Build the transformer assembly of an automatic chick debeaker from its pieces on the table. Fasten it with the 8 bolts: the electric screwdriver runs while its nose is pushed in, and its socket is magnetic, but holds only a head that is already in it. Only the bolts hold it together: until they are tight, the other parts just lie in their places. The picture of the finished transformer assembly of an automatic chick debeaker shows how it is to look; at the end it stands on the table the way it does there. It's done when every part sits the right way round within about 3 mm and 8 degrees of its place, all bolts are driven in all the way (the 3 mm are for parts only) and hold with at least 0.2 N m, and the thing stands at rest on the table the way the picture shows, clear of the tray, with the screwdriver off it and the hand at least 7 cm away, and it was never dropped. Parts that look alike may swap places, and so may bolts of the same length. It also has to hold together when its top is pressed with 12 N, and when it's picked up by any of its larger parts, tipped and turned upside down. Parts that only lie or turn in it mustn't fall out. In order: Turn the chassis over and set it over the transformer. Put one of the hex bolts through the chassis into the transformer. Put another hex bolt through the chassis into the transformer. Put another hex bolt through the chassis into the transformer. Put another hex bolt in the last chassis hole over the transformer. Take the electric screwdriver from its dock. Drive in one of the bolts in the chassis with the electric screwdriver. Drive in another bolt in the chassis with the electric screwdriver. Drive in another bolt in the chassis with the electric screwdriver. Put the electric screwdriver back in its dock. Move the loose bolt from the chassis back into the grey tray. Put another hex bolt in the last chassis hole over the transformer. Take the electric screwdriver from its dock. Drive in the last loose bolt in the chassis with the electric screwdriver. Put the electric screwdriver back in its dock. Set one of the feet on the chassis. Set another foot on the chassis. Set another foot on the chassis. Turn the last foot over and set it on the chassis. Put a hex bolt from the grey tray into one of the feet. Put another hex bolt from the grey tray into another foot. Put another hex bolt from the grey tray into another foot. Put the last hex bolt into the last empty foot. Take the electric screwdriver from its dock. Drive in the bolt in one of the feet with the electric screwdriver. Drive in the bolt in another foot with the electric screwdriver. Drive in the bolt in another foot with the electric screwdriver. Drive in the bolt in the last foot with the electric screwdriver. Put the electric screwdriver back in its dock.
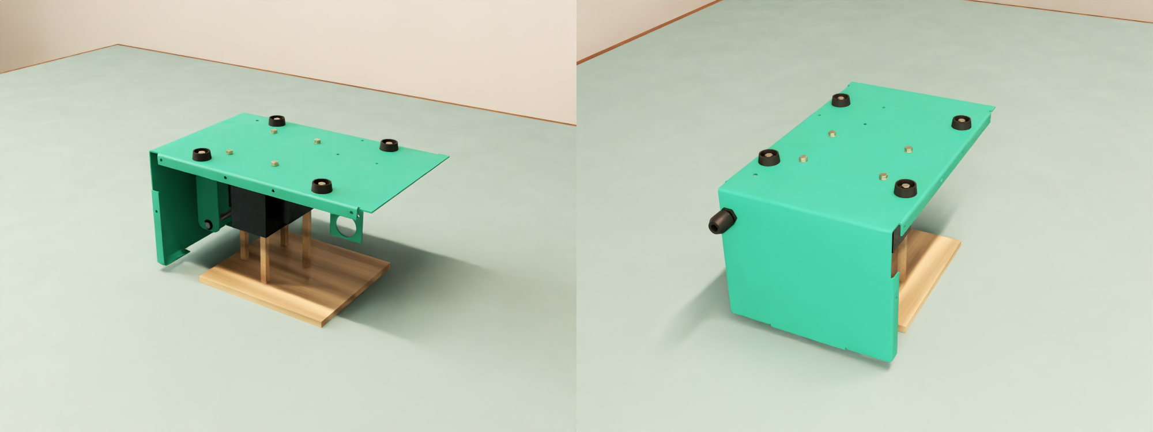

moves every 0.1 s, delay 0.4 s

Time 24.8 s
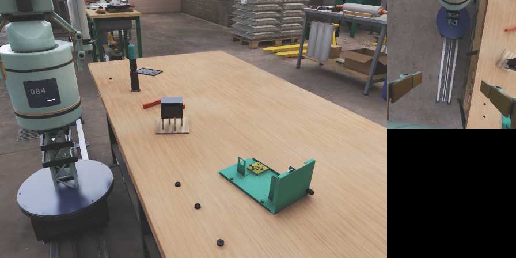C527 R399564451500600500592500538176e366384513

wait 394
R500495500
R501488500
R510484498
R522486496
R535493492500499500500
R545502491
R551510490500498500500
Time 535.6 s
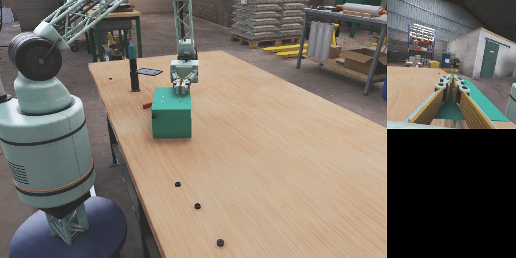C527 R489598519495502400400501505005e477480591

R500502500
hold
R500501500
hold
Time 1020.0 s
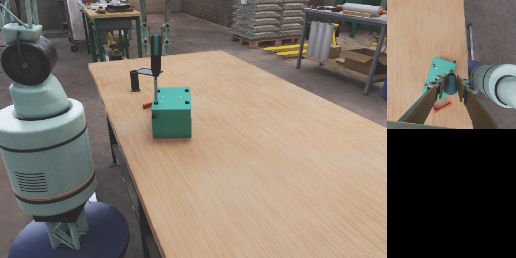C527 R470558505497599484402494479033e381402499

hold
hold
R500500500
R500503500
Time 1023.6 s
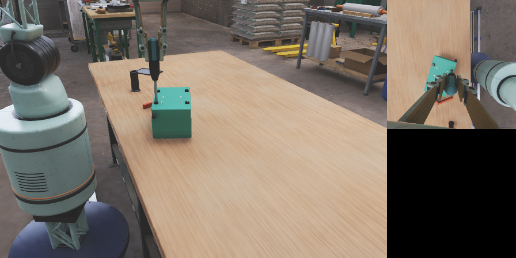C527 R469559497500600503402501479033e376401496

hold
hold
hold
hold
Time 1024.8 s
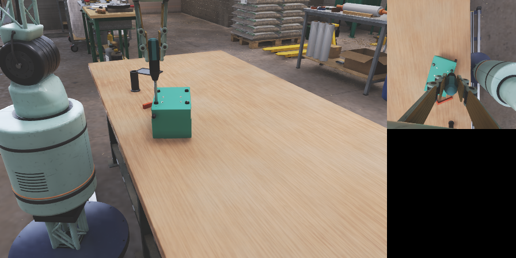C527 R469560497500600503402500479033e377401496

hold
hold
R499504499
hold
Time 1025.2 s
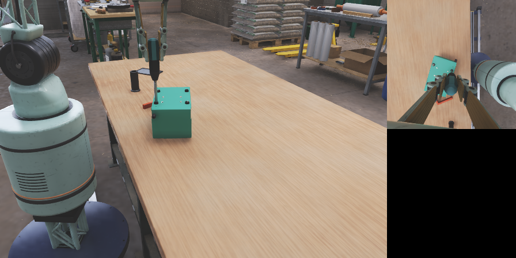C527 R469560497500600503402501479033e377401496

hold
R499505499
hold
hold
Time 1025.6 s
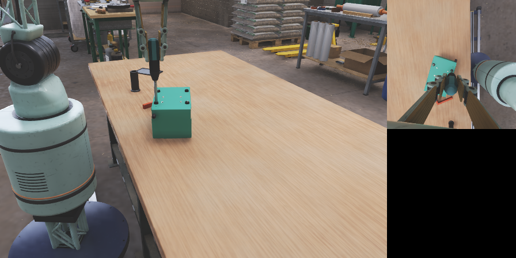C527 R469560497500600503402500479033e377401496

hold
hold
hold
hold
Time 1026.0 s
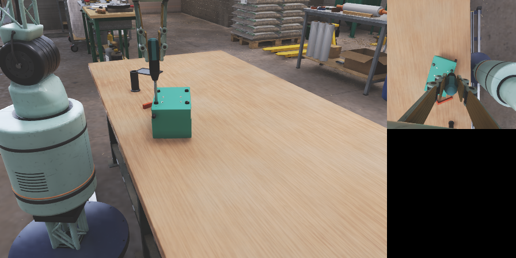C527 R469560497500600503402501479033e376401496

R500504499
R500501499
R500497499
R499493499
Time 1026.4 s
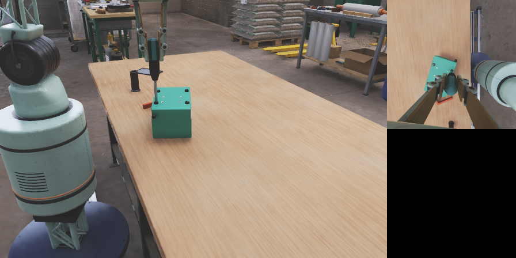C527 R469560497500600503402501479033e376401496

R499492499
R500491501
R500491502
R499494504
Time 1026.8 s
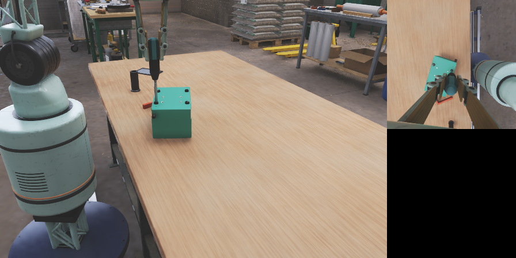C527 R469559497500600503402500479033e376401496

R498498506
R498500507
R498500507
R498500504
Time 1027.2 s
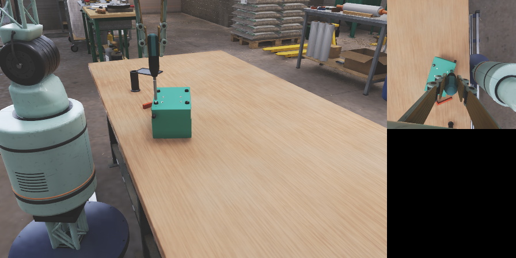C527 R469556497500600501402500479033e373401496

hold
R500499500
hold
hold
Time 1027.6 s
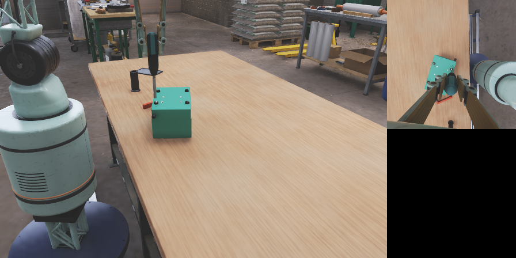C527 R468555500500600500402500479033e372401496

hold
hold
hold
hold
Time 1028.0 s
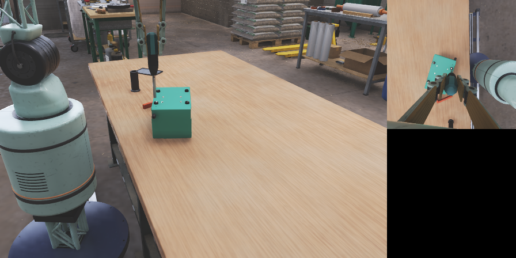C527 R468556500500600501402500479033e372401496

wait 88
R503499499500500501500
R506499497500500503500
R511500496501500506500
R513501495501500508500
R515503495501500508500
R515503495500500508500
R513504495500500506500
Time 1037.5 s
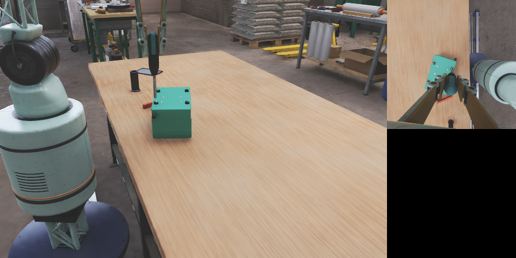C527 R469556500498600501402498479033e375401496

R511503496500500505500
R506502497500500503500
hold
hold
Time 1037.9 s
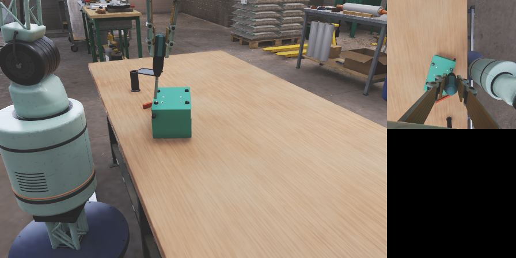C527 R475557497485599503403486479033e394403496

hold
hold
R501499500
hold
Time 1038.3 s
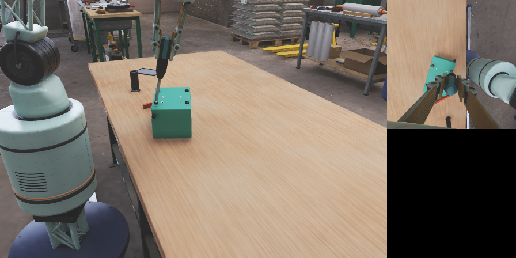C527 R478558496481598503404482479033e399404496

hold
hold
hold
hold
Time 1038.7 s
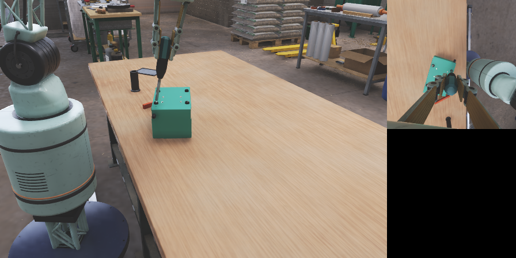C527 R478558496481598503404482479033e399404496

hold
hold
hold
hold
R499499500
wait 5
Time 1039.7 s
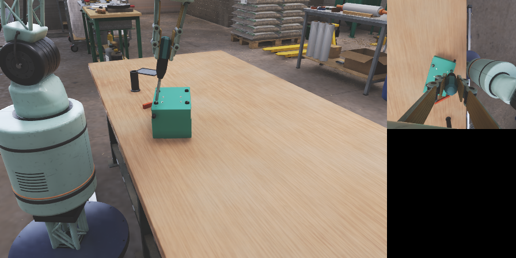C527 R477558496481598503404482479033e399404496

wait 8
R500500500
R500502500
R500503500
hold
hold
hold
hold
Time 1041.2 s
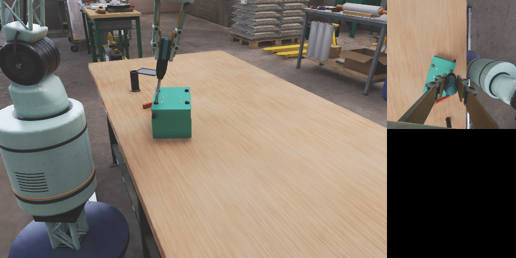C527 R477559496481598503404482479033e399404496

hold
R500501500
R499503500
R499505500
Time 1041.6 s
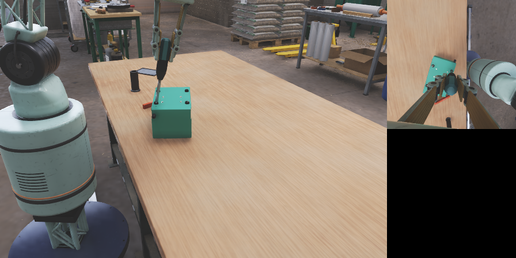C527 R477559496481598503404482479033e399404496

R499504500
R499503500
hold
R499503500
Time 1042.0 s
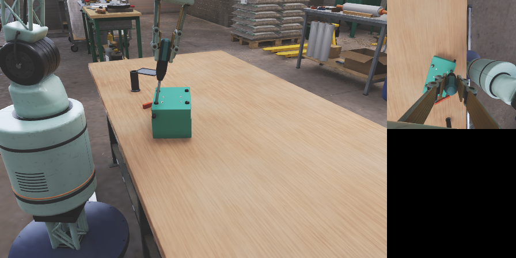C527 R477560496481598503404482479033e400404496

R498504500
R495503500500500497500
R491501501500500494500
R487501501500501492500
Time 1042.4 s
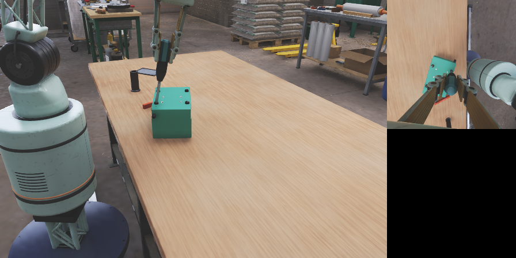C527 R477560496481598503404482479033e400404496

R487502501499501493500
R488502500499500493500
R489502500499500494500
R490502500499501495500
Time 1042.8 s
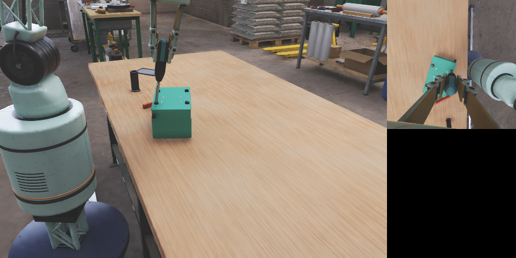C527 R475560496486599503403487478033e396403496

R492502500499500496500
R495503500
hold
hold
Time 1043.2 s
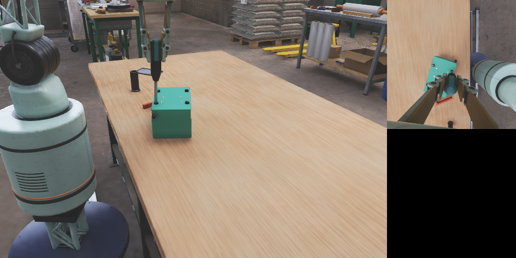C527 R470560496498600503402498479033e381402496

R500503500
R499504500
R499504500
hold
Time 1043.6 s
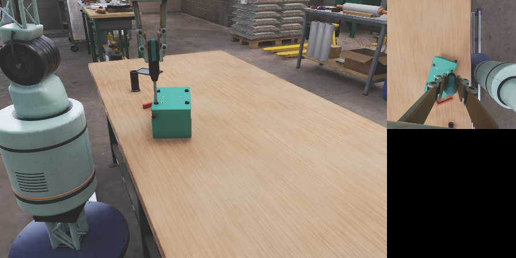C527 R469560496501600503402501478033e376401496

R499504500
hold
R499504500
hold
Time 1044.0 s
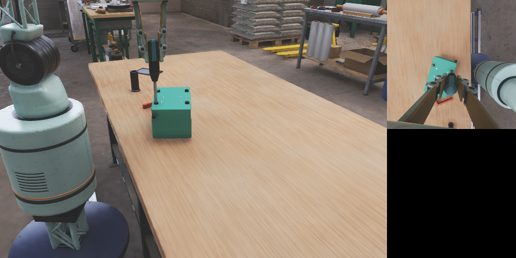C527 R469560496501600503402501478033e376401496

R499504500
hold
R499505500
hold
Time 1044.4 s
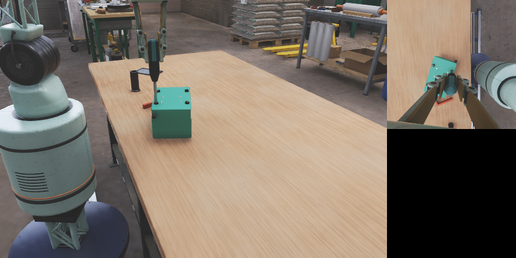C527 R469560497501600503402501478033e376401496

R499504500
hold
hold
R499504500
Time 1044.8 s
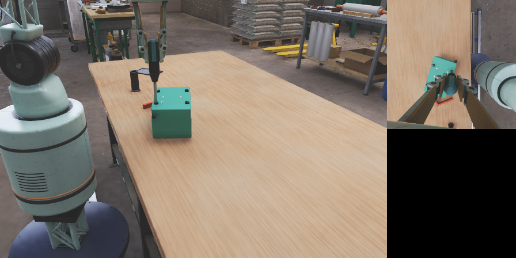C527 R469560497501600503402501478033e376401496

hold
hold
hold
hold
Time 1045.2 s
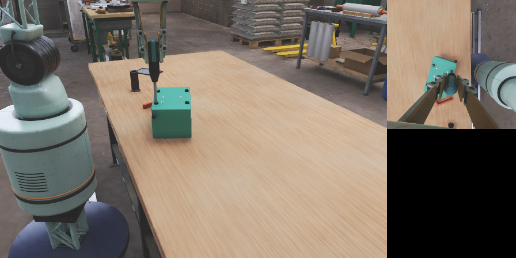C527 R469561497501600502402502478033e376401496

hold
hold
hold
hold
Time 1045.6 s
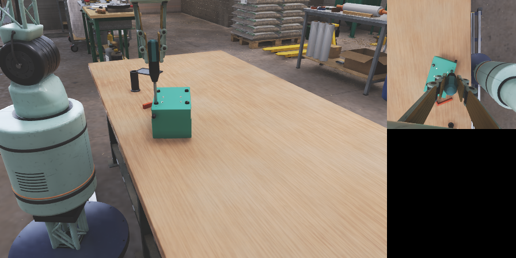C527 R469561497501600503402502478033e376401496

R499498500
R500491500
R503483500
R510476502
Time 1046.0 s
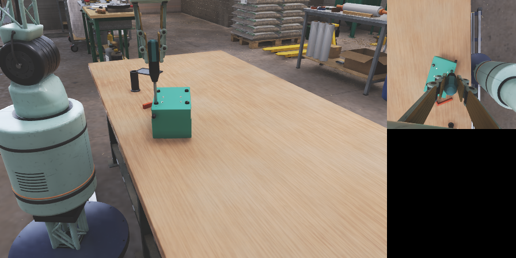C527 R469561497501600503402502478033e376401496

R524476504
R537481507
R547489508
R548495508
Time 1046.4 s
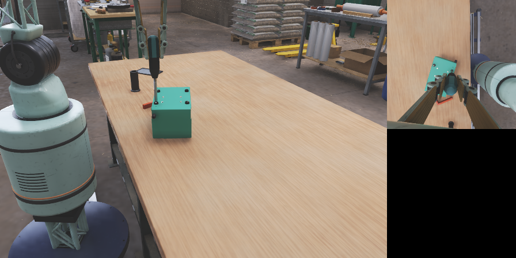C527 R469556497500600502402501479033e374401496

R540506507
R527514505
R514517503
R505514501
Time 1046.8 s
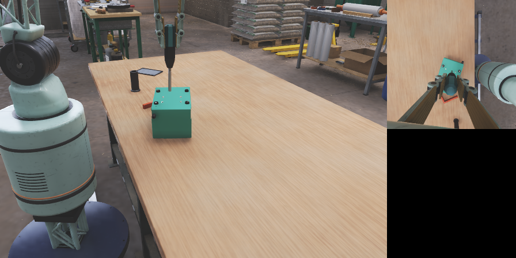C527 R485549500498600501402499478033e383402496

R500507500
hold
hold
hold
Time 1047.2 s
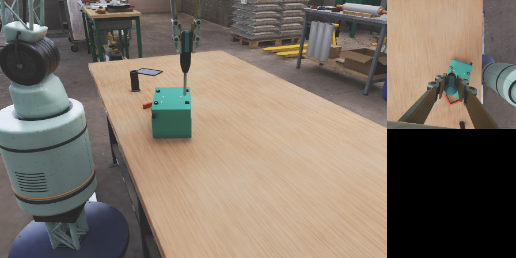C527 R495555502499600502402499478033e398404497

hold
hold
hold
hold
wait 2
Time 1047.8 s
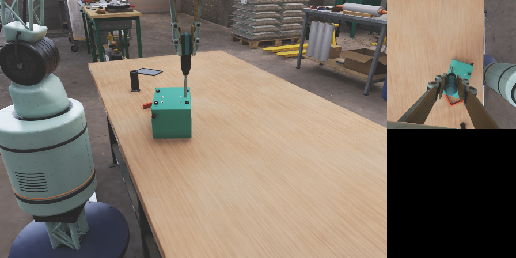C527 R495556501500600502402500478033e398404497

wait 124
R502499501499500501500
R507500504496500504500
R512501508493500507500
R516502511491500509500
R518503512491500509500
R518505512491500509500
R516506510491500508500
R514506509492500507500
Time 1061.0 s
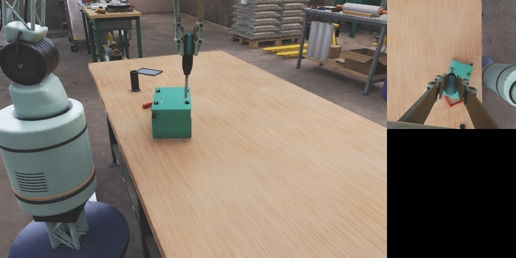C527 R497556503495600497402494479033e404405499

R509504506495500504500
hold
R500499500500500500500
hold
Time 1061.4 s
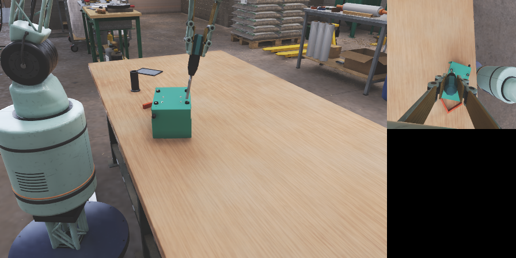C527 R505558507481597482404478481033e423411506

hold
hold
hold
hold
